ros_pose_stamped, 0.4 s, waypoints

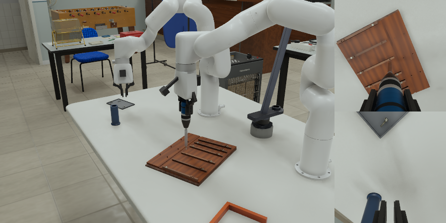R 451 -559 127, 12 27 -96, -93 38 -1, 10. L 412 -1 224, 0 -1 -100, 0 -100 1, 37. Camera 1018 978 688, -44 -81 -39, -88 48 -3
right_pose: {position: {x: 0.4507, y: -0.5593, z: 0.1272}, orientation: {x: -0.553, y: 0.820, z: 0.079, w: 0.125}}
right_gripper: {position: 0.0100}
left_pose: {position: {x: 0.4116, y: -0.0012, z: 0.2244}, orientation: {x: 1.000, y: -0.001, z: 0.002, w: 0.003}}
left_gripper: {position: 0.0372}

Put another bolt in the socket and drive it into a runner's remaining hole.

right_pose: {position: {x: 0.4421, y: -0.6122, z: 0.1239}, orientation: {x: -0.327, y: 0.937, z: 0.042, w: 0.115}}
left_pose: {position: {x: 0.4116, y: -0.0013, z: 0.2256}, orientation: {x: 1.000, y: -0.001, z: 0.002, w: 0.003}}
left_gripper: {position: 0.0275}
